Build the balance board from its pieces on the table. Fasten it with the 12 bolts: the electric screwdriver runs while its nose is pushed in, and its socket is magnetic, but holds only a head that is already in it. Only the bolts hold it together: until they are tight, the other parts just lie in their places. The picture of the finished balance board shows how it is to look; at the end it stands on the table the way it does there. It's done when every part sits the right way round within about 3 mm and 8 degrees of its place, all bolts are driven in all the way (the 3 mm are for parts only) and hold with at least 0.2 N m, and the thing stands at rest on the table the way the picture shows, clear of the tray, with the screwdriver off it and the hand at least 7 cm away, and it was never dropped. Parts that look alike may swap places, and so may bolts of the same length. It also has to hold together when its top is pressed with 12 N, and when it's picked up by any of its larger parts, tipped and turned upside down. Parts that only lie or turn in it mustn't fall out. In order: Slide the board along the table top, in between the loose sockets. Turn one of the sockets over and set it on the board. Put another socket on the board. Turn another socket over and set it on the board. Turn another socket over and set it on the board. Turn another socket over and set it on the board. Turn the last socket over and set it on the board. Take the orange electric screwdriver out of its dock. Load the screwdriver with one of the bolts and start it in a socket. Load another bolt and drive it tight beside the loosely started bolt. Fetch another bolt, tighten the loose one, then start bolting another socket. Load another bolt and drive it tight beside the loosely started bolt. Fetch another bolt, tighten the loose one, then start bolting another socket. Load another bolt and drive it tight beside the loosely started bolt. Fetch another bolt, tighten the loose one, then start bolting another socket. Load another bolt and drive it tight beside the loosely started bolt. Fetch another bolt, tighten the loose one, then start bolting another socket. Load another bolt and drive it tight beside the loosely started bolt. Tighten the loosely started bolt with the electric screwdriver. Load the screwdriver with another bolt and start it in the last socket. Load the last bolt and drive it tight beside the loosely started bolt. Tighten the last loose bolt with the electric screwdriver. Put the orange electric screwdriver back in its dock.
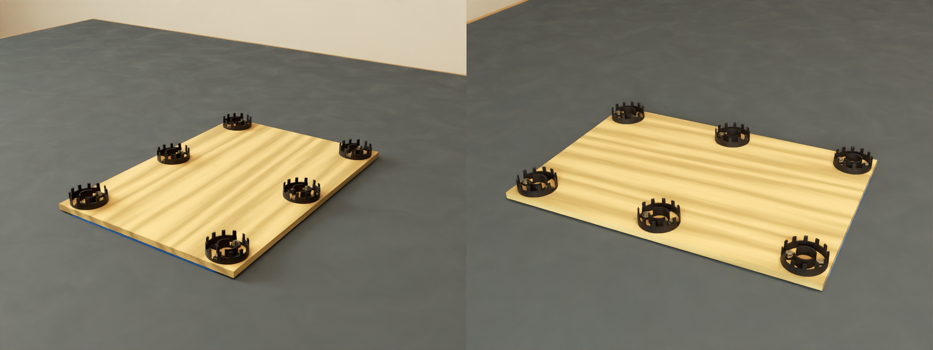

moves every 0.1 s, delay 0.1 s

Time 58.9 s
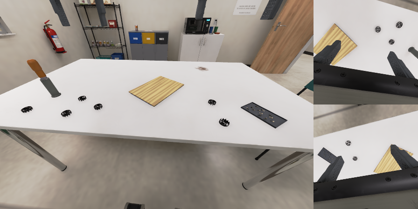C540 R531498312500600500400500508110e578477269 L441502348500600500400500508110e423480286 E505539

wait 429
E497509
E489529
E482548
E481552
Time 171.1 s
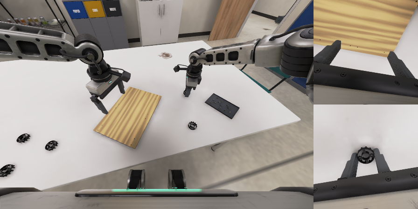C552 R545613358500600500519500598037e581526304 L455588321500600499462499408110e396512287 E500552

R500495499 L502498500500493496500
R498490498500501501500 L505497500499486493500
R496484498500502503500 L508496500498478489500
R492479494500504509500 L511495500496471485500
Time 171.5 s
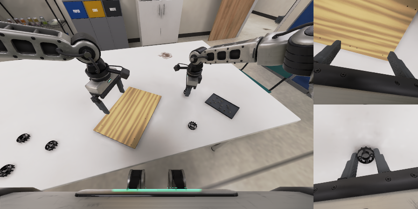C552 R544610357499600501520500598037e582524303 L457587321508600499477501403110e393512285 E500552

R486475489499507515500e522488489 L513494500494467482500
R480474485497511522500 L514493501491464480500
R474472482496514528500 L514492502487464479500e487509487
R470472479494514531500 L514492502484465480500
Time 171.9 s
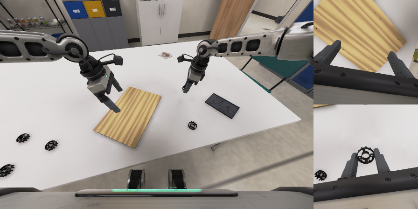C552 R538600353478597500530507595037e591520299 L462585322532595499522492403110e388516280 E500552

R467472477492514533500 L514493501482466480500
R465474476490514534500 L514493501479468480500
R466474476488513534500 L515492502477470480500
R467476475487511534500 L515492501475472480500
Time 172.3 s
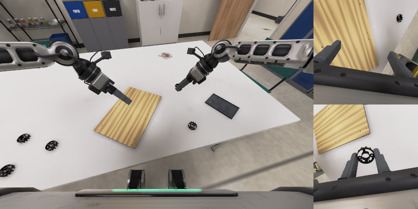C552 R524588343435576500540534585037e605527290 L468582322560580499558455432110e383521275 E500552

R466477474486509534500 L514492500473474480500
R466479473485507533500 L513492501471476480500
R469481475485505531500 L513492502469478479490
R474485480487504527500 L513492502467481479500e500514500
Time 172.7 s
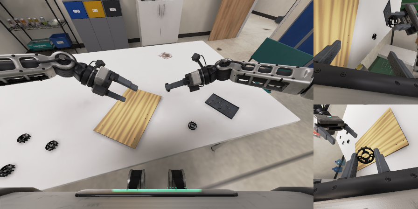C552 R508577330404529500522571567037e611546282 L475578323584554499554416492110e381529273 E500552

R477489483489502521500 L512493501466484480476
R482494487493501514500 L513494500465487480500
R488497493496500508500 L512494501464490480481
R494499498 L513494501466493481500
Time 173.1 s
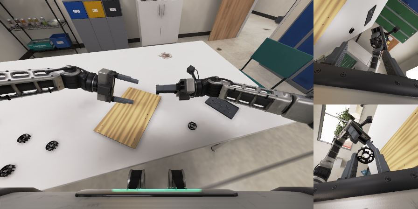C552 R499573324400504501503583556037e609555280 L480575323596529500526413542081e382535273 E500552

R497500499500500501500 L514495501470495483500
L515496501476497487500
R500500500 L514497500484499492500
L512498500491500495500
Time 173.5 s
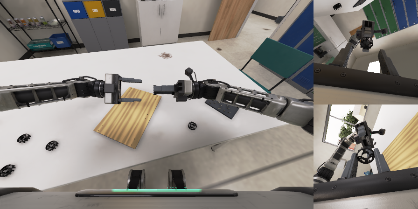C552 R498573323400500500500583555037e608557280 L487573324600503500501441581062e386543277 E500552

L510499500
L506500500
hold
hold
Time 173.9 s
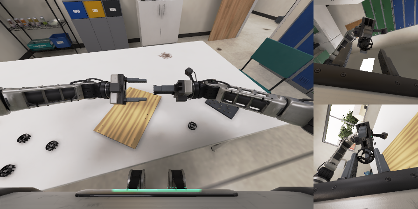C552 R498573324400500500500583555037e608557280 L491573324600500500500445584062e387545279 E500552

hold
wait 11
L502500500500500500503
L505500500
L509500499500500500491
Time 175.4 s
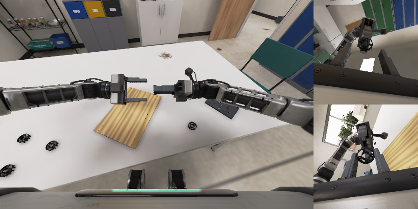C552 R498573324400500500501583555037e608557280 L492573324600500500500445584065e388545279 E500552

L513500499e505500507
L514500500500500500497
L513500501
L510500501
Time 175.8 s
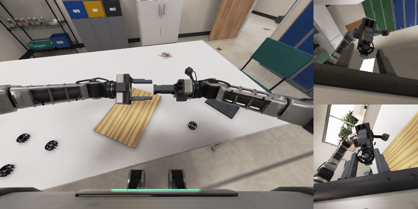C552 R498572324400500500501583555037e608557280 L497572324600500500500445584053e390545282 E500552

L507501500
L504500500
hold
hold
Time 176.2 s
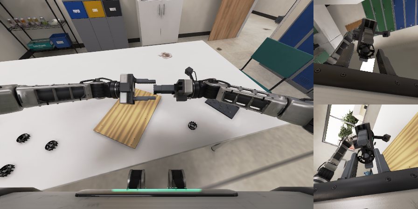C552 R498572324400500500501583555037e608557280 L499572324600500500500445584053e391545283 E500552

L500500500500500500474
hold
hold
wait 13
R500500500500500500519
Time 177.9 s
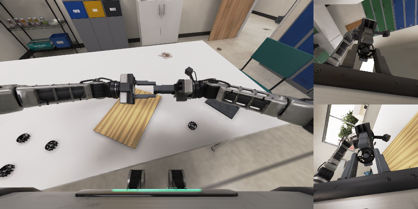C552 R498572324400500500501583555037e608557280 L499572324600500500500445584038e391545283 E500552

hold
hold
hold
R501500500e501496501
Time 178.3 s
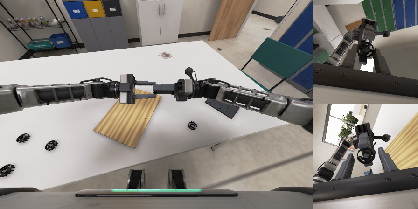C552 R498572324400500500501583555056e608557280 L499572324600500500500445584038e391545283 E500552

R504500500 L498500500
R509500500501500499500 L494500502502500502500
R514501499502500498500 L490501505505500505500
R518501498506500495500 L487503510509500510500
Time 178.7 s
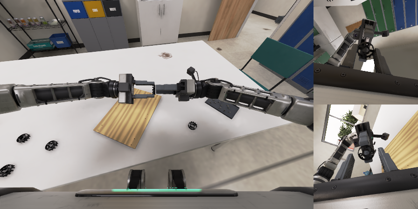C552 R500572324400501500501583556056e609555279 L498572324600502500501443582038e391545283 E500552

R521501496512499490500 L485506516514501516500
R523502494517497484500 L482508522518504521500
R523504491522495479500 L479510526521506526500
R522506489526493476500 L478513528523509528500
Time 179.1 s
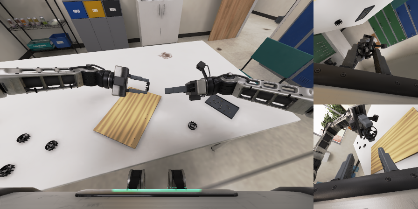C552 R510573321402520500514568572056e615547275 L490575332596528499521428566038e390535284 E500552

R523507488528489474500 L477516527523512529500e518463516
R523508488527486473500 L477518527521514530500
R523510488525484473500 L477519528520516530500
R524511489523481473500 L477521527518518530500
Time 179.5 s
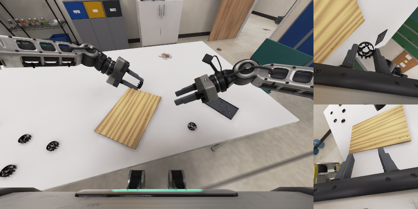C552 R520578318421561501516520597056e618531273 L477584349570571499569433527038e399518296 E500552

R525510489521479473500 L476521527515520529500e532490517
R525511489519477473500e497485504 L476522526513522529500e532500517
R525512489517475473500 L476524525510523529500
R524511488514473473500 L478523523508522528500e535508518
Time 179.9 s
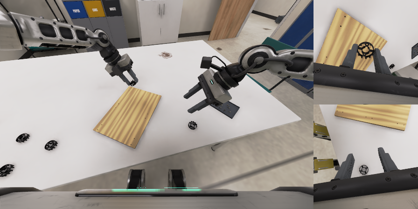C552 R532581310452588501483490598056e619523272 L468593358532595499594468489038e415514301 E500552

R524514487511472473500 L482525518505520524500
R522512489508473475500 L487524513502517518500e527517511
R520510491505477478500 L491521509501512513500
R516507493502482483500 L495516506501507508500e512515504
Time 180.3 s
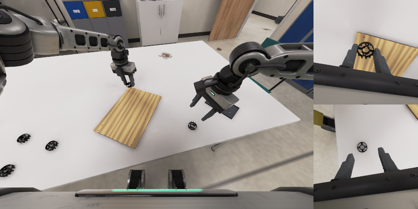C552 R541587306484599501446490583056e616521277 L461602364505600499594495466038e425520305 E500552

R511505495501487488500e491495510 L498511502
R506503497500492493500 L500506499e499508501
R502501498500497497500e497497504 L500502499500500500500
Le499503500
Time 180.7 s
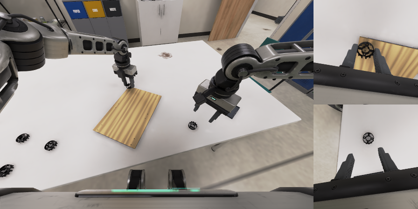C552 R546588304500600501431499573056e613518281 L460606365500600500592500462038e428523306 E500552

Re499497501
R500501500
hold
hold
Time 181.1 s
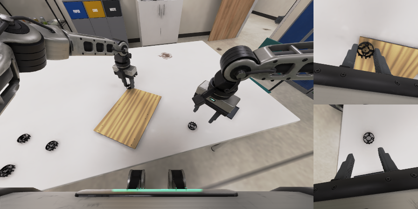C552 R545589304500600501432499573056e612518281 L460606365500600500592500462038e428524306 E500552

hold
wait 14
L500502500
L501505499499499500500
L501508499
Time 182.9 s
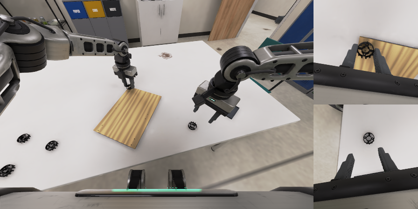C552 R545589304500600501432499573056e612518281 L460607365500600500592500462038e428525306 E500552

L501509499
L500508499500500501500
L500506500
L501504500
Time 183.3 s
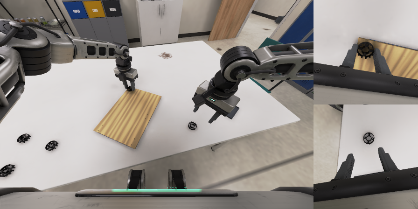C552 R545589304500600501432499573056e612518281 L461611364499600499593500463038e430527307 E500552

L500502500
hold
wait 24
L500502500500500500519
hold
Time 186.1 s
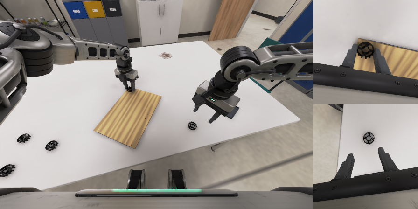C552 R545589304500600501432499573056e612518281 L461611365499600499593500463038e430528307 E500552

hold
hold
L500499500
R500501500500505500500 L500497500
R499503500500511500503 L500493500
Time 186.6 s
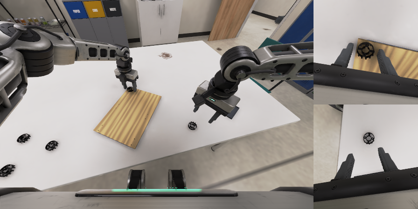C552 R545589304500600501432499574056e612519281 L461611364499600499593500463057e430527307 E500552

R498505501500520500500 L499487499
R498506501500530500504 L499481499
R498508501500538500500 L498472498
R497509502500544500504e496501505 L497465496
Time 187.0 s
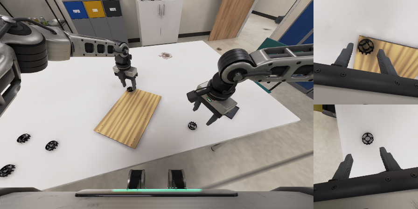C552 R545591304500600501464499593063e612520283 L460604364499600499593500463057e427522306 E500552

R497509502500547500500 L497458495
R497509502500547500504 L496455493
R498510501500547500500 L495452492
R497509502500547500503e497503504 L494451492
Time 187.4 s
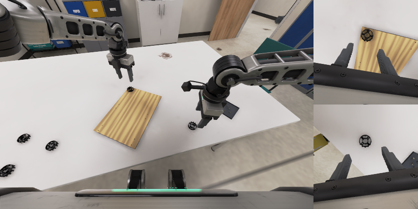C552 R543595305500600500533500594071e610522285 L459586361499600499593500463057e422510302 E500552

R497510502500545500500 L494451491500500499500
R497511501500541500500 L494452490
R498512501500533500500 L495457491
R499512501501524500500 L497465493
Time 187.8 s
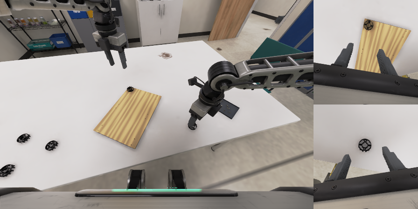C552 R542600306500600500584500555074e608524286 L456564358500600500593500463057e417500297 E500552

R500510500500514500500 L498475495
R500507500500506500505 L498484497
R500504500500502500500 L499492499
R500502500500501500497
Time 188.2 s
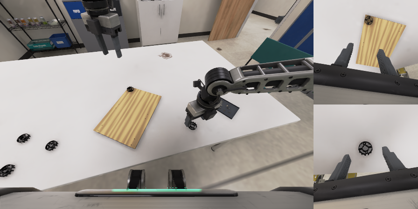C552 R542603306500600500592500539079e608526287 L455554356500600500593500463057e417497295 E500552

hold
hold
hold
hold
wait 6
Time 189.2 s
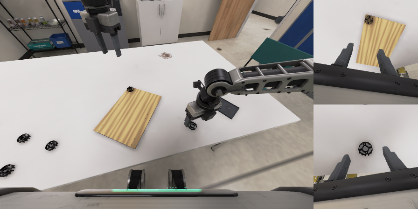C552 R542604306500600500593500538076e608527287 L455554356500600499593500463057e417497295 E500552

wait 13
R500500500500500500495
R500502500
R500505499500499500486
R500511499e498502502
R500516498500500500494
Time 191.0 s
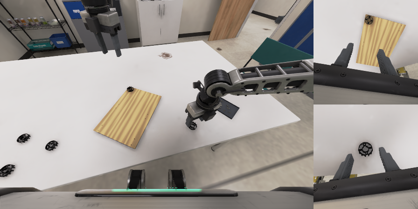C552 R542605306500600500592500538060e608527287 L455554356500600499593500463057e417497295 E500552

R500516499
R500514499
R500511500
R500506500
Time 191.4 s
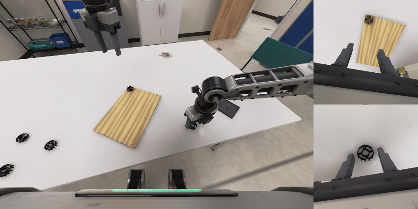C552 R542611305500600500592500538054e607529288 L455552356500600499593500463057e417497295 E500552

R500502500
hold
R500500500500500500473
hold
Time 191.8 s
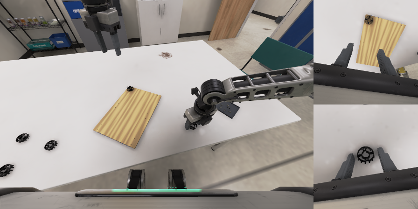C552 R542612305500600500592500538052e607530288 L455553356500600499593500463057e417497295 E500552

hold
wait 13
R500499500
R500496500
R499492501
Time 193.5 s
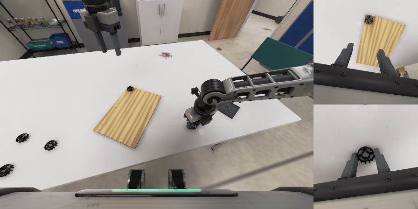C552 R542612305500600500592500538038e607529288 L455553356500600499593500463057e417497295 E500552

R497487503500501500500
R492483507500504500500
R487480513500507500500
R481479521500511500500
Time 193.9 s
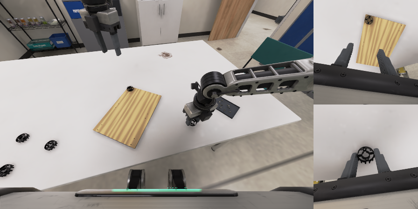C552 R540606308500600500594500534038e606527289 L455553356500600499593500463057e417497295 E500552

R475481527500514500500
R471486531500516500500e470492521
R469490533500517500500
R467493534501518500500
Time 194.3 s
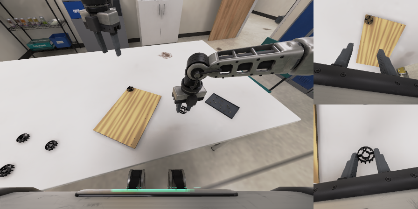C552 R528599320500600500599500513038e596524296 L455553356500600500593500463057e417497295 E500552

R466497533501518500500
R465500533501518500500
R467504533501517500500
R469508532501516501500
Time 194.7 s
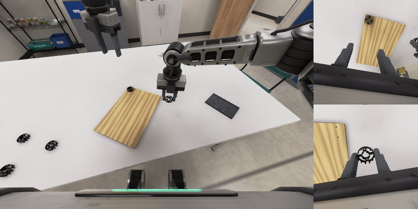C552 R511598337501600500598499482038e574526306 L455553356500600499593500463057e417497295 E500552

R473512529501515501500
R479514524501512500500
R486514517501508500500
R492512510501505500500
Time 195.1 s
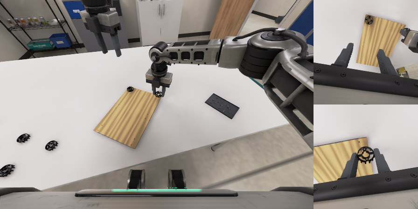C552 R502603346500600500594500465038e562531308 L455553356500600499593500463057e417497295 E500552

R497509505
R499506502
hold
hold
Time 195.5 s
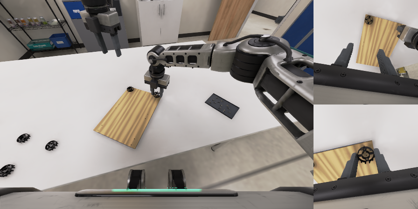C552 R501607348500600501593500462038e558534308 L455553356500600499593500463057e417497295 E500552

hold
R501500500
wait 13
R500503500499500500500
R499506500499500501500
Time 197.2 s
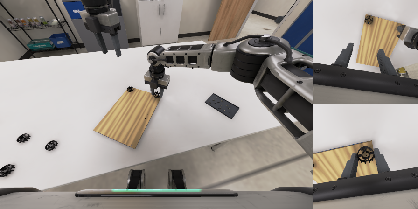C552 R501607348500600501593500462038e558534308 L455553356500600499593500463057e417497295 E500552

R499508499
R500508499
R500507500
R500506500
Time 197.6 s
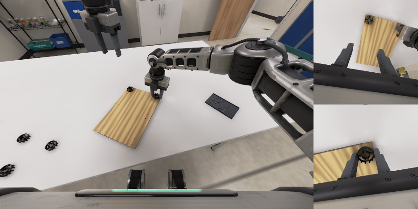C552 R501610348500600500593500463038e558536308 L455553356500600499593500463057e417497295 E500552

R500504500
R500502500
hold
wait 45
R500502500500500501518
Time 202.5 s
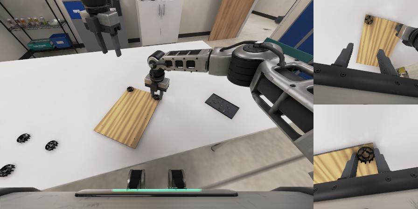C552 R501611348500600500593500462038e557536308 L455553356500600499593500463057e417497295 E500552

hold
hold
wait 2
R499499500
R499496500
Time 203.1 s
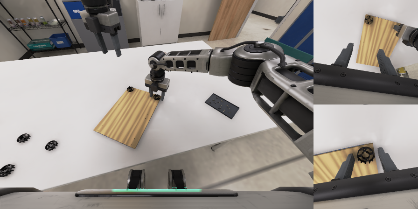C552 R501611348499600500593501462056e558537308 L455553356500600499593500463057e417497295 E500552

R500489500
R502483499
R505476498
R508470497
